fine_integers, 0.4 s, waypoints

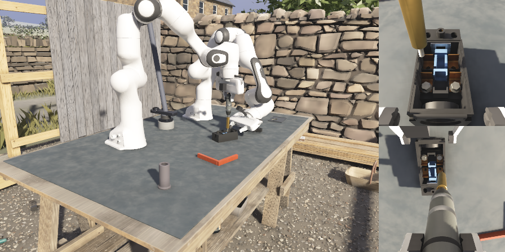R 426 -13 235, 1 0 -100, 88 -47 1, 31. L 441 65 55, -41 -80 -43, -89 45 0, 76. Camera 1057 -1378 490, -52 81 -27, 84 54 2
42648,-1266,23451,26916,16140,229,3053,44134,6505,5517,10903,-17850,6888,7597

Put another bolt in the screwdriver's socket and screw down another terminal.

42658,-1252,23552,26882,16149,131,0,43778,5911,5209,10973,-17744,6893,7597
